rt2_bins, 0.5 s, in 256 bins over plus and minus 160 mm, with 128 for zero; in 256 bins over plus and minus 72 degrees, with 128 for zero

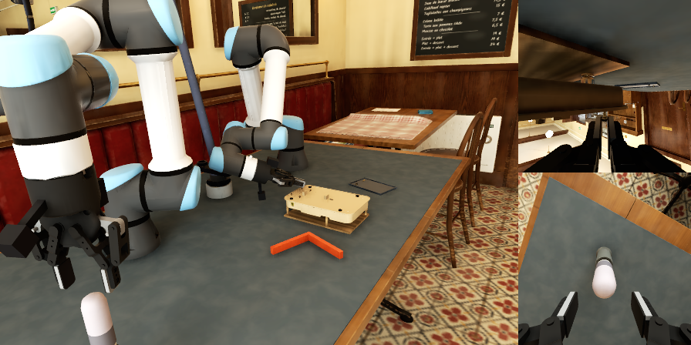R 473 -719 994, -1 1 -100, -89 -45 1, 61. L 320 50 848, 71 60 -36, -64 76 0, 6. Camera 913 -887 1257, -59 74 -32, 79 61 -6

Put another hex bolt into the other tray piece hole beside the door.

0 128 128 128 128 128 128 72 127 127 125 129 127 128 255
